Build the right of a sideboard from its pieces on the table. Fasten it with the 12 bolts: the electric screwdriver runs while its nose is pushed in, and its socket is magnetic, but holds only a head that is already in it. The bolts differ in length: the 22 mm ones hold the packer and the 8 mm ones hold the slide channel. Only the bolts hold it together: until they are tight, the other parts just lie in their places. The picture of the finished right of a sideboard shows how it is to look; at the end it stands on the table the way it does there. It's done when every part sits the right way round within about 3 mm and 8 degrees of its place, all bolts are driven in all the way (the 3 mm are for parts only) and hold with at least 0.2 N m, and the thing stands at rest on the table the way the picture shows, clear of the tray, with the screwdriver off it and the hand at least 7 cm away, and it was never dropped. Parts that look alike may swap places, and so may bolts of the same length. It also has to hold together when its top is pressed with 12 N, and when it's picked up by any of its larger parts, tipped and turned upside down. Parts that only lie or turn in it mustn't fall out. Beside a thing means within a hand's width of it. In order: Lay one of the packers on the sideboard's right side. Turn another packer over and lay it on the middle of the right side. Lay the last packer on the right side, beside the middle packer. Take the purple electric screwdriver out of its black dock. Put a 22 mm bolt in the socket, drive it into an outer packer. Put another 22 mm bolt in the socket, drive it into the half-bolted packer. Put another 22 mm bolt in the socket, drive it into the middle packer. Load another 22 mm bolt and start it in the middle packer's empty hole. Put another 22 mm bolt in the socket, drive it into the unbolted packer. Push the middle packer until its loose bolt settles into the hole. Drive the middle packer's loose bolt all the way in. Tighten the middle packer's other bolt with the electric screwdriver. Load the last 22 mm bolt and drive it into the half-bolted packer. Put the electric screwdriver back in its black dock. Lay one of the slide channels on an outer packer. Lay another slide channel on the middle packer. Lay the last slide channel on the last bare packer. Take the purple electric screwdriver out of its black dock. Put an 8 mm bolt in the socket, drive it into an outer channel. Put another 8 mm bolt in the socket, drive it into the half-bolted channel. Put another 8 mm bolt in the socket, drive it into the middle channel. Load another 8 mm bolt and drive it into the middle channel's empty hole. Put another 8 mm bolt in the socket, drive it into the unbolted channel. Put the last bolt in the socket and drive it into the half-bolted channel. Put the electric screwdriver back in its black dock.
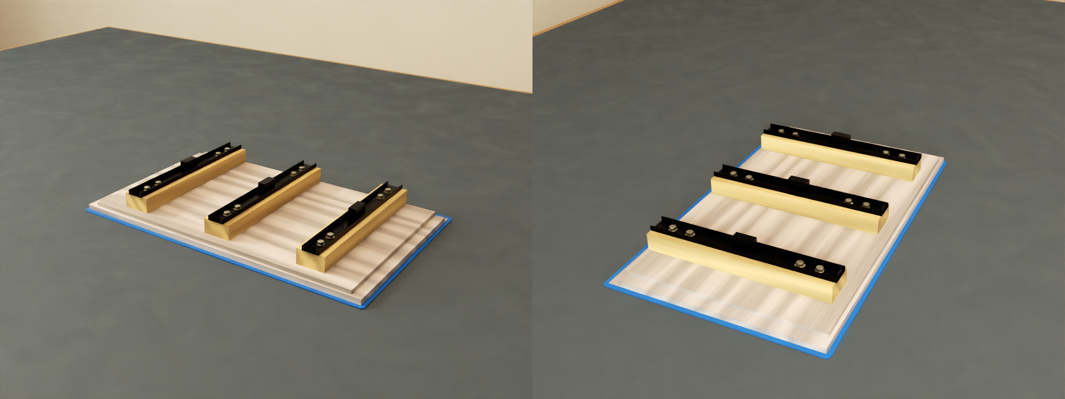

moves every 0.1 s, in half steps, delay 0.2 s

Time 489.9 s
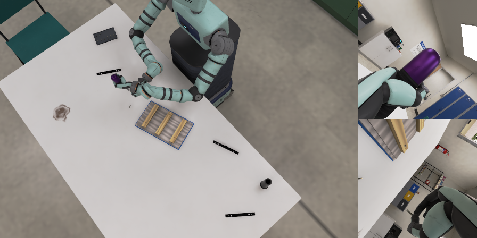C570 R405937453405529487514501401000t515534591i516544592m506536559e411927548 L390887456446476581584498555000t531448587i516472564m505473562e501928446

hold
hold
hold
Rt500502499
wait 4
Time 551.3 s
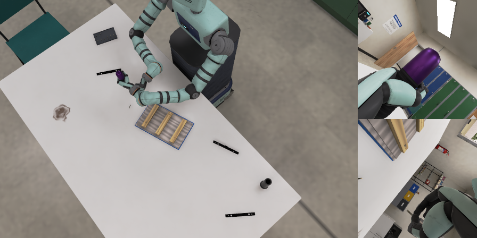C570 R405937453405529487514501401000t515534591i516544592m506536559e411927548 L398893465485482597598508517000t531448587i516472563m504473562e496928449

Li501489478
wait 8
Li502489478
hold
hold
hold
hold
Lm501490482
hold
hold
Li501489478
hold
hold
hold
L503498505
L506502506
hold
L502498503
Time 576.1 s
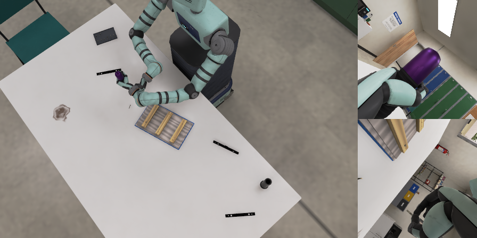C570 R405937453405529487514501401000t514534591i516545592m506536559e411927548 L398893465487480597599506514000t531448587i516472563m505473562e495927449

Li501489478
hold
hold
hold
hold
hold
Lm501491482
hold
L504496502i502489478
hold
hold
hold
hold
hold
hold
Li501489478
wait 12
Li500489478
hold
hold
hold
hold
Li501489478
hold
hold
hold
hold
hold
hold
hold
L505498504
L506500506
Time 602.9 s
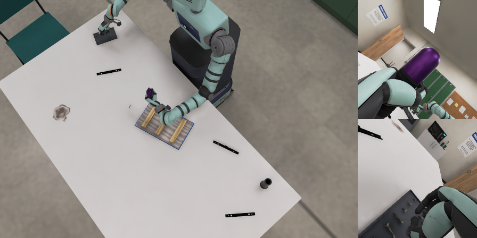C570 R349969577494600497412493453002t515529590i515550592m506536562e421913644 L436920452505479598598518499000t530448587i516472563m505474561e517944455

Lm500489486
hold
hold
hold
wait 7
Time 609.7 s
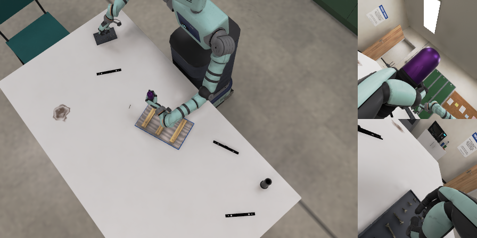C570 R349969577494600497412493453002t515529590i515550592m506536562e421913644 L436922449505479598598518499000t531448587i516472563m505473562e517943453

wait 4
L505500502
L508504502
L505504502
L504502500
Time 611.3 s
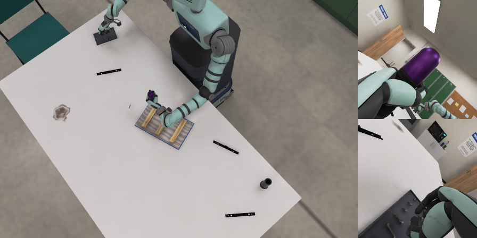C570 R349969577494600497412493453002t515529590i515550592m506536562e421913644 L437923450505479598598518499000t531448587i516472563m505473562e517944454

hold
hold
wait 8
L504494500
L504488500
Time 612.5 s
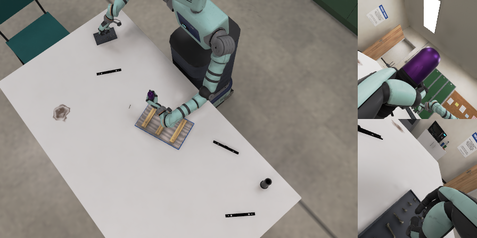C570 R349969577494600497412493453002t515529590i515550592m506536562e421913644 L437923450505479598598518499000t531448587i516472563m505473562e517944454

L503486501500500500500
L501488502
hold
hold
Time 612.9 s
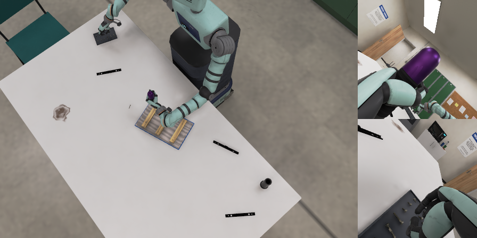C570 R349969577494600497412493453002t515529590i515550592m506536562e421913644 L437922450505478598598518499000t531448587i516472563m505473562e517943453

hold
hold
hold
hold
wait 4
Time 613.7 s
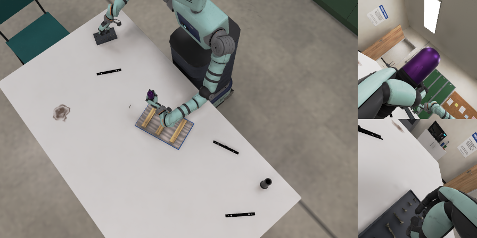C570 R349969577494600497412493453002t515529590i515550592m506536562e421913644 L437922450505478597598518499000t531448587i516472563m505473562e517943453

hold
hold
hold
hold
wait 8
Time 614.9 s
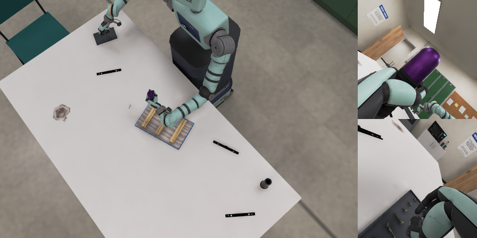C570 R349969577494600497412493453002t515529590i515550592m506536562e421913644 L437922450505478597598518499000t531448587i516472563m505473562e517943453

hold
hold
hold
hold
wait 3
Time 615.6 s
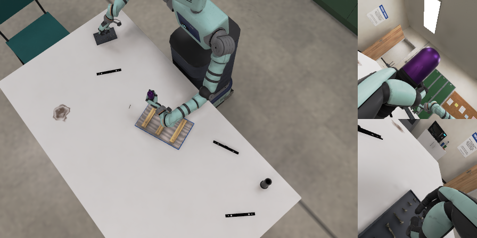C570 R349969577494600497412493453002t515529590i515550592m506536562e421913644 L437922450505478597598518499000t531448587i516472563m505473562e517943453

hold
hold
Li501489479
hold
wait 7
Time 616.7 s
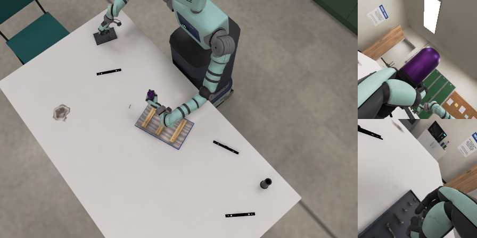C570 R349969577494600497412493453002t515529590i515550592m506536562e421913644 L437922450505478597598518499000t530448587i516472563m505473562e517943453

hold
L502498499
L502502499
L502504499
L503504501
L503502501
L504500500
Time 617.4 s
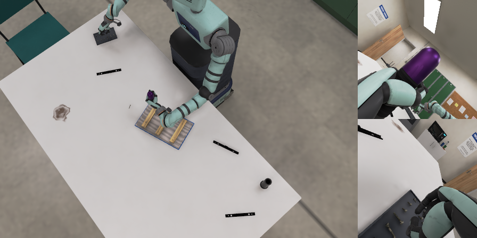C570 R349969577494600497412493453002t515529590i515550592m506536562e421913644 L437923449505478597598518499000t530448587i516472563m505473562e517943454

L504500500
L503500501
L503500501
L503502501
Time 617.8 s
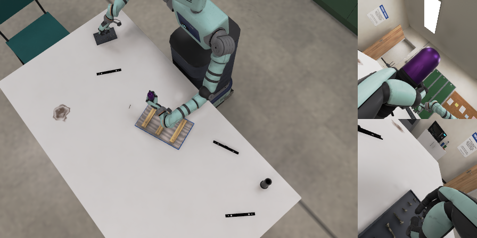C570 R349969577494600497412493453002t515529590i515550592m506536562e421913644 L437924449505478597598518499000t530448587i516472563m505473562e517943454

L503504501
L503504501
L503502501
hold
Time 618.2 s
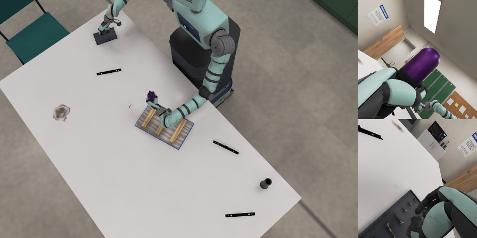C570 R349969577494600497412493453002t515529590i515550592m506536562e421913644 L437926449505478597598518499000t530448587i516472563m505473562e517943454

Li501490478
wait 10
Li502490478
hold
hold
hold
L504500500m501489486
L504502500
L503504501500500500500
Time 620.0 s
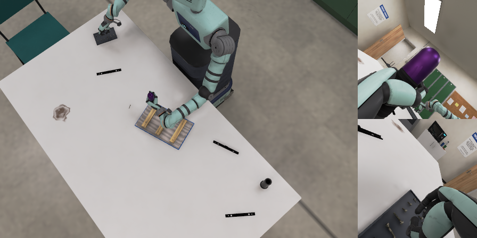C570 R349969577494600497412493453002t515529590i515550592m506536562e421913644 L437927449505478597598518499000t531448587i516472563m505473562e517944454

L503504501m500489486
L503504501
L503504501502500499500
hold
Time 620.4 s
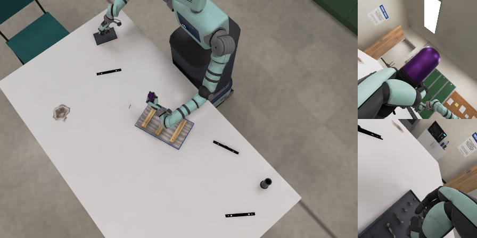C570 R349969577494600497412493453002t515529590i515550592m506536562e421913644 L437928449505479598598519499000t531448587i517472563m505473562e516943454

Li501490479
L502502499
hold
L503504501m499489486
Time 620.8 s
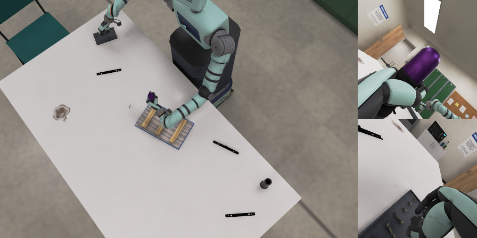C570 R349969577494600497412493453002t515529590i515550592m506536562e421913644 L437928449505479598598518499000t531448587i516472563m505473562e516943454

hold
hold
hold
hold
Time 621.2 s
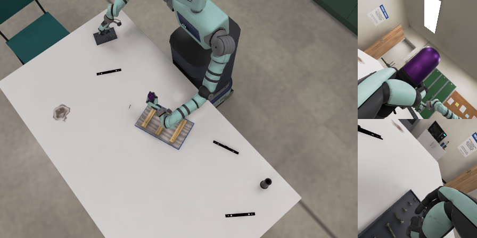C570 R349969577494600497412493453002t515529590i515550592m506536562e421913644 L437928449505479598598518499000t531448587i516472563m504473562e516943454

L503504498
hold
hold
L503504501
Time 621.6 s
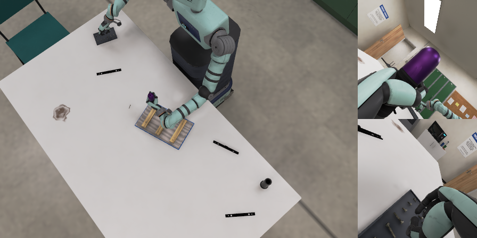C570 R349969577494600497412493453002t515529590i515550592m506536562e421913644 L437928449505479598598518499000t531448587i516472563m504473562e516943454

hold
hold
Lm500489486
Li500490478
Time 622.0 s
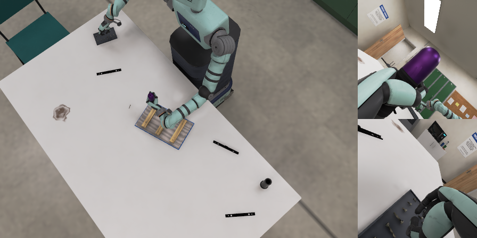C570 R349969577494600497412493453002t515529590i515550592m506536562e421913643 L437928450505479598598518499000t531448587i516472563m504473562e516943454

hold
hold
hold
hold
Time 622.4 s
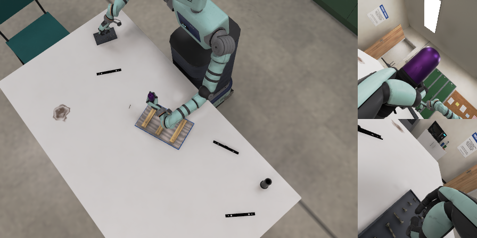C570 R349969577494600497412493453002t515529590i515550592m506536562e421913643 L437928450505479598598518499000t531448587i516472563m505473562e516943454

hold
Li501490478
hold
L502506499
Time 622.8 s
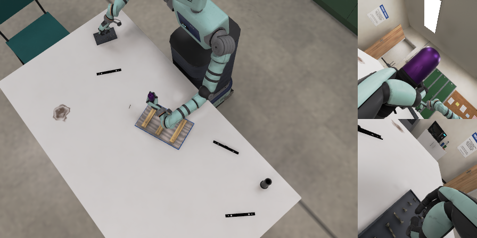C570 R349969577494600497412493453002t515529590i515550592m506536562e421913643 L437928449505479598598518499000t531448587i516472563m505473562e516943454

hold
L504504500
hold
hold
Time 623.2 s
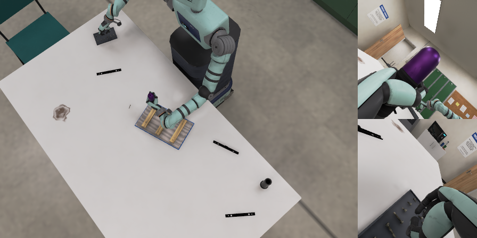C570 R349969577494600497412493453002t515529590i515550592m506536562e421913643 L437928450505479598598518499000t531448587i516472563m505473562e516943454

L502504499
hold
hold
hold
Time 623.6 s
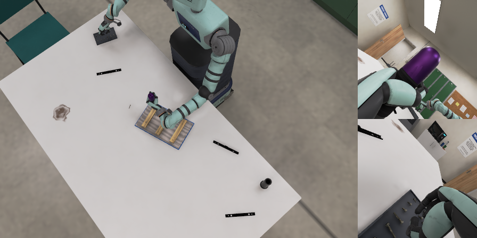C570 R349969577494600497412493453002t515529590i515550592m506536562e421913643 L437928449505479598598518499000t531448587i516472563m505473562e516943454

hold
Li502490478
hold
hold
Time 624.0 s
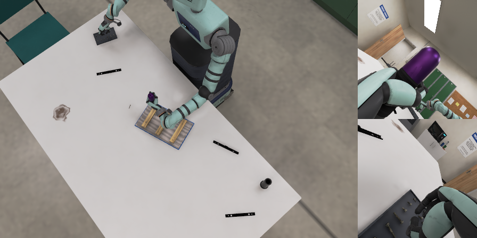C570 R349969577494600497412493453002t515529590i515550592m506536562e421913644 L437928449505479598598518499000t531448587i516472563m505473562e516943454

hold
L503506501
hold
hold
